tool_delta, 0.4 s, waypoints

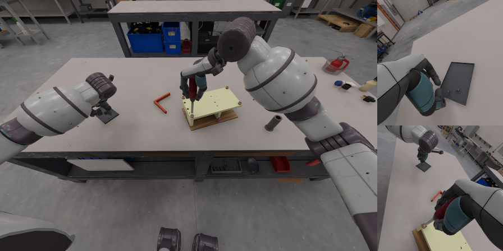R 19 359 423, 0 100 -1, -83 1 56, 22, tips 20 36 153, 34 77 155, 10 78 154. L -480 542 471, -2 99 11, 100 1 9, 1, tips 24 -43 133, 27 -74 135, 9 -54 93. Base. Head 8 54. Camera 599, 0 81 59, 100 0 0

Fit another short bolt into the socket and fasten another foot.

R500500499500500500485t505526492i498485495m500492497 L519502534500500503499t501496499i501504499m500500497 B500500500 E499500
